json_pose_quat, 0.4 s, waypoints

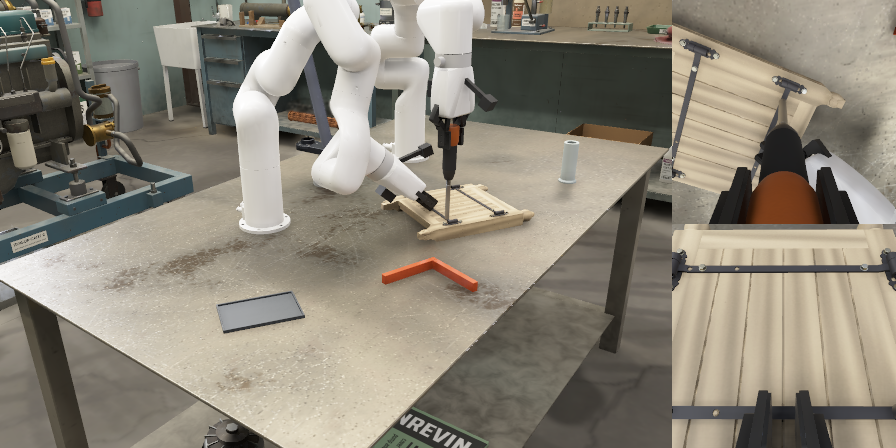R 374 -96 58, 39 65 -66, 86 -51 0, 14. L 447 -117 231, 2 -2 -100, -16 -99 2, 37. Camera 1088 -1303 596, -58 71 -39, 78 62 -3
{"right": {"position": [0.374, -0.096, 0.058], "rotation": [0.206, -0.792, -0.448, -0.359], "gripper": 0.014}, "left": {"position": [0.447, -0.117, 0.231], "rotation": [0.009, 0.997, -0.079, 0.012], "gripper": 0.037}}

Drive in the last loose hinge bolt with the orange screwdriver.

{"right": {"position": [0.373, -0.097, 0.053], "rotation": [0.203, -0.794, -0.450, -0.355]}, "left": {"position": [0.456, -0.133, 0.252], "rotation": [0.008, 0.997, -0.079, 0.013], "gripper": 0.000}}
